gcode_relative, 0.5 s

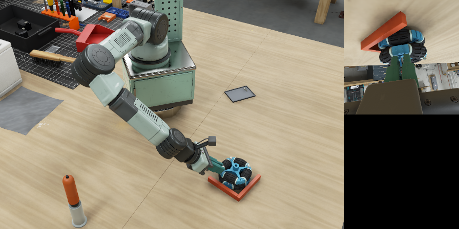R 462 94 76, 4 73 -68, -100 5 -1, 8. Camera 1254 -290 1082, -72 20 -66, 27 96 0

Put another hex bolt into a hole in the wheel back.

G91 G1 X-1.0 Y0.3 Z-4.0 A0.0 B0.0 C0.0 S5.5
